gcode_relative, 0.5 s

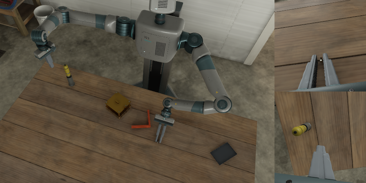R 441 -624 275, 0 0 -100, 95 -30 0, 0. L 607 196 17, 82 0 -57, 0 -100 0, 16. Base. Camera 1236 222 1468, -54 -16 -82, -32 95 2

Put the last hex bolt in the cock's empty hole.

T1 G91 G1 X0.0 Y0.0 Z0.0 A0.0 B0.0 C0.0 S0.4
T2 G91 G1 X0.0 Y0.0 Z0.0 A0.0 B0.0 C0.0 S0.0
